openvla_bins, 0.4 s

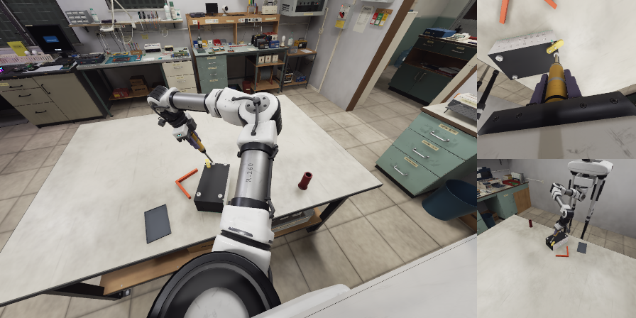R -178 -69 701, 35 58 74, -1 -79 62, 30. Base. Head -17 47. Camera 712, 0 -69 -73

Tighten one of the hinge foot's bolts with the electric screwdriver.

151 117 127 120 112 192 2 128 128 128 128 128
